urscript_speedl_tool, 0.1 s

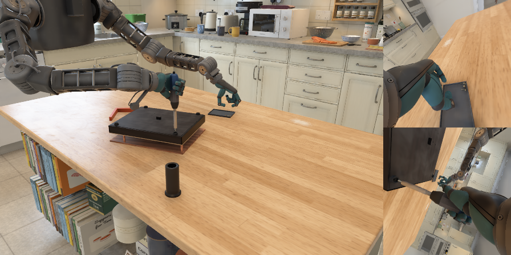R -8 301 1029, 95 32 -2, 1 3 100, 0, tips 65 97 78, 21 33 77, 5 29 62, -11 31 65. L 174 488 1432, -1 99 -14, -100 0 7, 16, tips 17 -25 106, 17 -68 108, 7 -44 74, -10 -40 66. Base. Camera 521, 0 38 92, 100 1 0

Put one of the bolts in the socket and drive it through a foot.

speedl(in_tool([0.017, 0.003, 0.011, 0.00, 0.00, 0.00]), a=5) # right
rq_move(255) # right
set_thumb([0.000, 0.000, 0.000]) # right
set_index([0.000, 0.000, 0.000]) # right
set_middle([0.000, 0.000, 0.000]) # right
set_ring([0.000, 0.000, 0.000]) # right
speedl(in_tool([0.000, 0.000, 0.000, 0.00, 0.00, 0.00]), a=5) # left
rq_move(213) # left
set_thumb([0.000, 0.000, 0.000]) # left
set_index([0.000, 0.000, 0.000]) # left
set_middle([0.000, 0.000, 0.000]) # left
set_ring([0.000, 0.000, 0.000]) # left
set_base([0.000, 0.000, 0.00])
